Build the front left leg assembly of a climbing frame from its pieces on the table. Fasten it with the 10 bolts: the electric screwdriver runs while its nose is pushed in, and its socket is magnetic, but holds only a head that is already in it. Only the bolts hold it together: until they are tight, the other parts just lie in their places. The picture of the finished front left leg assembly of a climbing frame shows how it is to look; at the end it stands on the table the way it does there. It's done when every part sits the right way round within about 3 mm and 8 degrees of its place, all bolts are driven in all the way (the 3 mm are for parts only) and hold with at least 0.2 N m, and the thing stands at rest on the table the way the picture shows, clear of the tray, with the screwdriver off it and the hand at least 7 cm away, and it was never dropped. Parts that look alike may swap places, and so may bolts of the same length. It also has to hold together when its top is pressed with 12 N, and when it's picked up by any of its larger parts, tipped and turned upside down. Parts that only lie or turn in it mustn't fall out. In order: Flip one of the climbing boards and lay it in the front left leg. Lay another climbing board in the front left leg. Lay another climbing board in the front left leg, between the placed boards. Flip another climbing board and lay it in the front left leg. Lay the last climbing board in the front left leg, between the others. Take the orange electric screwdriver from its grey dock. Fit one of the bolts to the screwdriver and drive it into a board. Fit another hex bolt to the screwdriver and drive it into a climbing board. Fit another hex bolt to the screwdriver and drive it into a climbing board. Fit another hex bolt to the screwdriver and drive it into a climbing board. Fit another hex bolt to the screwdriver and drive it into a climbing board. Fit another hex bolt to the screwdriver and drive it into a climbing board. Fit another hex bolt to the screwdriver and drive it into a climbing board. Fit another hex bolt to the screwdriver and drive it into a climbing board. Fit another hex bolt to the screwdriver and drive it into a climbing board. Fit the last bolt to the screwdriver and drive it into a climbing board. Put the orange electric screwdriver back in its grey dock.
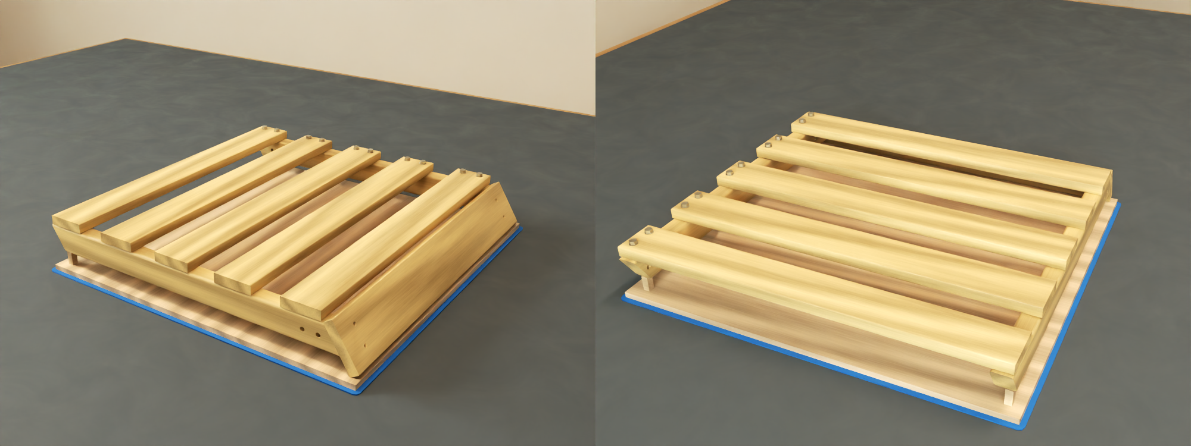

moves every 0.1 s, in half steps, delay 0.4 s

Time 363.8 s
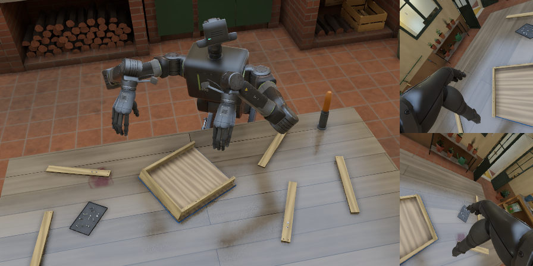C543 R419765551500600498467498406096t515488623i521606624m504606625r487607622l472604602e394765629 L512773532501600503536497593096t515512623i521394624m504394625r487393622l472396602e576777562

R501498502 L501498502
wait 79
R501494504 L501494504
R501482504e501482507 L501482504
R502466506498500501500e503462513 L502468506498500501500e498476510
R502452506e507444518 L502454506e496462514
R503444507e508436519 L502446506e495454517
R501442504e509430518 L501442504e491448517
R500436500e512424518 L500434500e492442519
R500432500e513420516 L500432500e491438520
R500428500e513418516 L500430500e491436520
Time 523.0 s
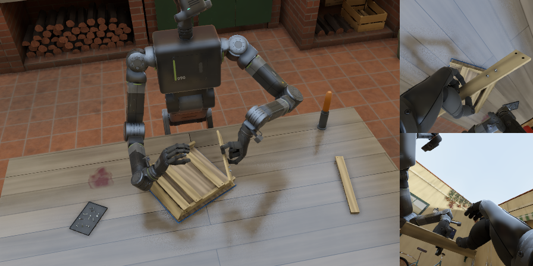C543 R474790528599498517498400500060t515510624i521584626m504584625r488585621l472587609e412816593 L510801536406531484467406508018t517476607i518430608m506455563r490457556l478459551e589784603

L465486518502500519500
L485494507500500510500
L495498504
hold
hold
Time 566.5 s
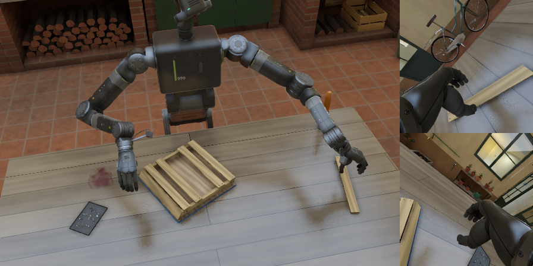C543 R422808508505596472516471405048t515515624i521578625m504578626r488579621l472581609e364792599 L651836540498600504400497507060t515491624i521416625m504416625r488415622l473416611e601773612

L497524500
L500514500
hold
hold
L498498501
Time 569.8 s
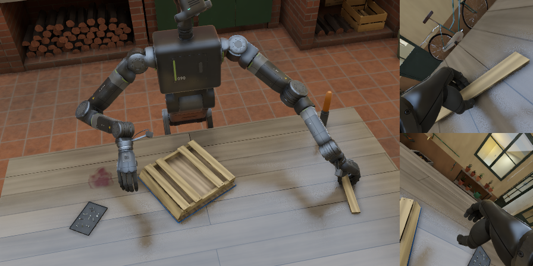C543 R422808508505596472516471405048t515515624i521578625m504578626r488579621l472581609e364792599 L650851539498600504400497507031t515477624i521431625m504431625r487432622l472435609e595779606

L484418505500506500500
L460438504500516500500
L434460504501526502500
L413480506500534503500
L398492507500540503500
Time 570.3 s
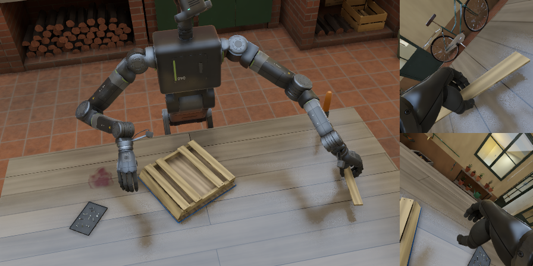C543 R422808508505596472516472405048t515515624i521578625m504578626r488579621l472581609e364792599 L649836539498600503400498507031t515477624i521431625m504431625r487432622l472435609e600773611

L391498508500542503500
L391500508500544503500e512490534
L394500508500544503500
L392498509500542503500
L388498508500542503500
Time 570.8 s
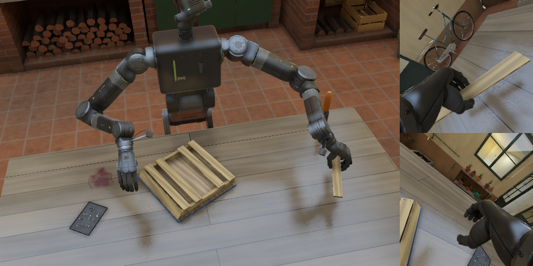C543 R422808508505596472516471405048t515515624i521578625m504578626r488579621l472581609e364792599 L633827540498600504405497530031t515477624i521432625m504431625r487432622l472435609e606771623

L390496506500542503500
L388498505500544503500
L386498502500544503500e498506491
L390498501500544503500
L394496503501544502500
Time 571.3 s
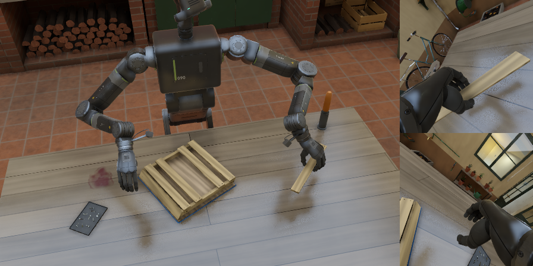C543 R422808508505596472516471405048t515515624i521578625m504578626r488579621l472581609e364792599 L605827541498600504423496564031t515477624i521432625m504431625r487432622l472435609e608770629

L394496505501542502500
L394498505498542501500
L391500505498544501500
L393500504500544503500
L394498503500542503500e478516463
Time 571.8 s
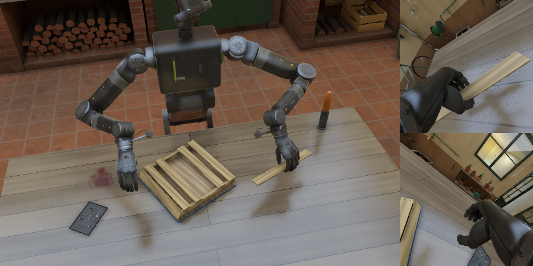C543 R422808508505596472516471405048t515515624i521578625m504578626r488579621l472581609e364792599 L577827541499600504454495588031t515477624i521432625m504431625r487432622l472435609e607772627

L393498504500542503500
L393496504498542501500
L395498507500542500500
L394498508500544500500
L391498508498544501500
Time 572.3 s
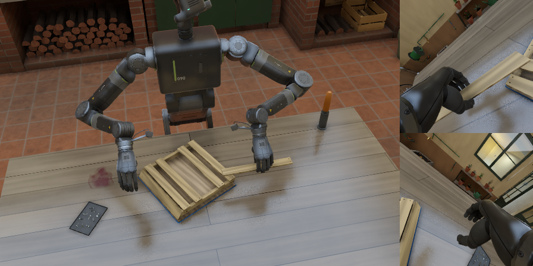C543 R422808508505596472516471405048t515515624i521578625m504578626r488579621l472581609e364792599 L550827542499600504490496599031t515477624i521432625m504431625r487432622l472435609e603778620

L393498507498542501500e457514447
L391498505500542503500
L394498505501542502500
L394498508498542501500
L394494508498542501500i499507499
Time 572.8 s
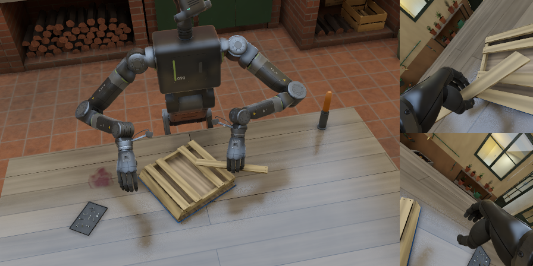C543 R421808508505596472516471405048t515515624i521578625m504578626r488579621l472581609e364792599 L522827543501600504528496596031t515477624i521432625m504431625r487432622l472435609e593783609

L395494507498542501500
L398500504498542501500e436498449
L411512504498536501500
L437526504500526500500i500508498
L464536503500514500500
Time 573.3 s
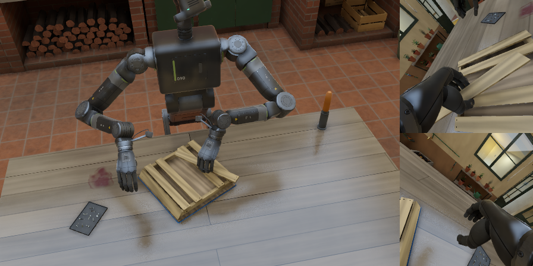C543 R421808508505596472516471405048t515515624i521578625m504578626r488579621l472581609e364792599 L493827544502600503562497579031t515477624i521431625m504431625r487432622l472435609e579786594

L487536503498506501500
L498528504
hold
hold
hold
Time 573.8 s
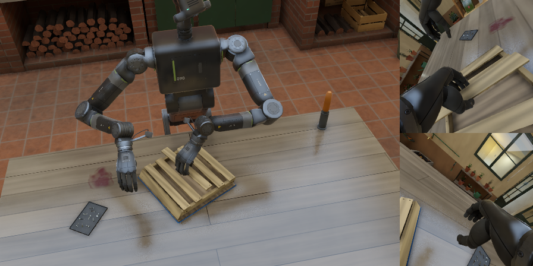C543 R421808508505596472516472405048t515515624i521578625m504578626r488579621l472581609e364792599 L473831544503600502581496559031t515477624i520431626m504431625r487432622l472435609e565788586

L501498502t499486497
hold
hold
Lt500486497i500507498
hold
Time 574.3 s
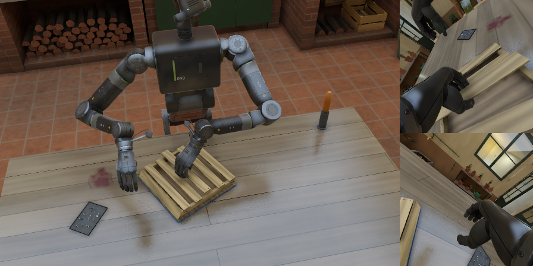C543 R421808508505596472516471405048t515515624i521578625m504578626r488579621l472581609e364792599 L472835544502600502581497558031t515477624i520431626m504431625r487432622l472435609e565790587

hold
hold
hold
hold
hold
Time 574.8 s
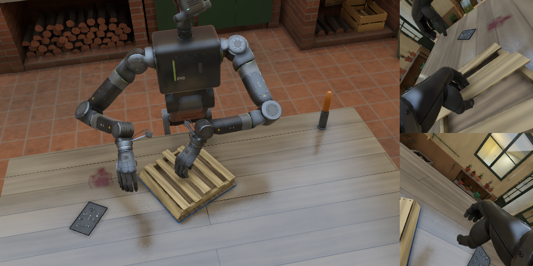C543 R421808508505596472516471405048t515515624i521578625m504578626r488579621l472581609e364792599 L472835544502600502581497558031t514477624i521432625m504431625r487432622l472435609e565790587

hold
hold
hold
hold
hold
hold
Lt501486497
hold
hold
hold
Lt500486497
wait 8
Lm500505498
hold
hold
L505500503500502500500
L509504505r501502499
L516510510500504500500
L520514515501506502500
L518518513501506502500r500501500
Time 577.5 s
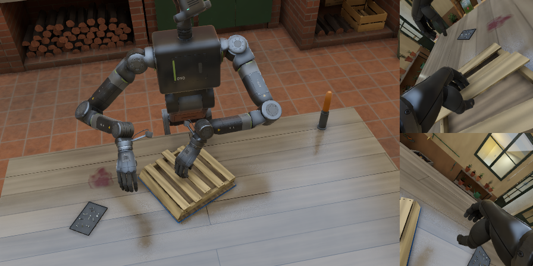C543 R421808508505596472516471405048t515515624i521578625m504578626r488579621l472581609e364792599 L472835544502600502581497558030t515477624i521432625m504432625r487432622l472435609e565790587

L515518509500504500500
L507514505
L504508502
L501504502r500502499
hold
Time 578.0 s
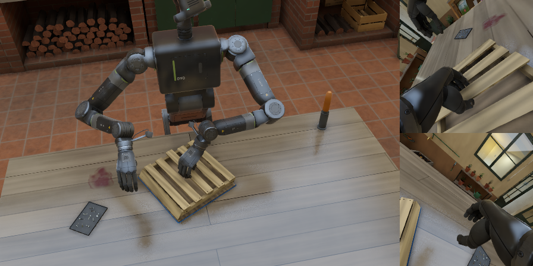C543 R421808508505596472516471405048t515515624i521578625m504578626r488579621l472581609e364792599 L476839547502600502584497555030t514477624i521432625m504432625r488432622l472435609e569790590

hold
Lr500501500
Lm501504499
hold
L501500502
